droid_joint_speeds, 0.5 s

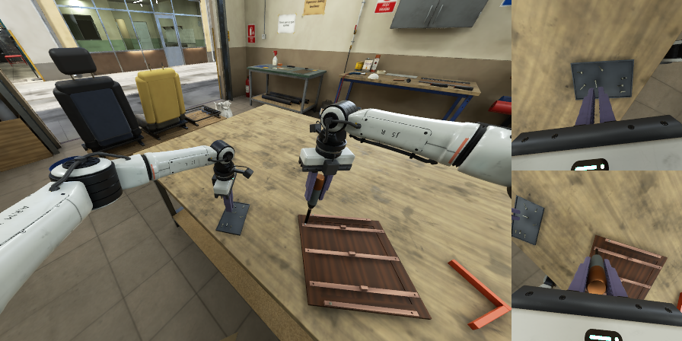R joints 97 16 -99 67 -81 85 35, 562 -92 935, 0 0 -100, 25 -97 0, 30. L joints 77 28 -91 65 -97 79 -48, 568 206 799, 0 0 -100, -100 -8 0, 10. Torso joints 358. Base. Camera 154 17 1339, 77 15 -62, 20 -98 0

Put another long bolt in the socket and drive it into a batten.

[-0.01, 0.00, -0.01, 0.00, -0.01, -0.01, 0.00, 1.00, -0.03, -0.03, -0.01, -0.03, -0.01, -0.03, 0.00, 0.92, 0.000, 0.000, 0.000, 0.000]
